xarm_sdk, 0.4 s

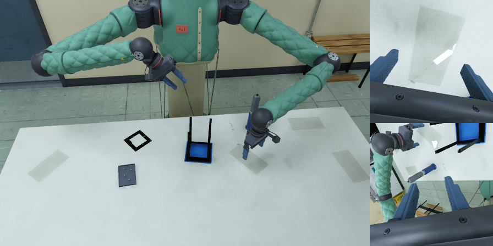R 590 -89 377, 12 66 -74, -13 -73 -67, 45. L 729 239 70, 1 0 -100, 60 -80 1, 106. Base. Camera 1534 -140 1114, -69 5 -72, 8 100 -1
right.set_servo_cartesian([590.2, -89.3, 377.0, -137.9, 0.0, -9.8])
right.set_gripper_position(344)
left.set_servo_cartesian([728.9, 238.8, 70.2, 179.7, -0.2, 36.6])
left.set_gripper_position(819)
base.move(0.0, 0.0, 0.0)

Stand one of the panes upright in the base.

right.set_servo_cartesian([590.1, -89.2, 377.1, -137.9, -0.1, -9.8])
left.set_servo_cartesian([722.8, 229.8, 28.9, 179.4, -0.5, 36.1])
left.set_gripper_position(773)
base.move(0.0, -0.2, 0.0)
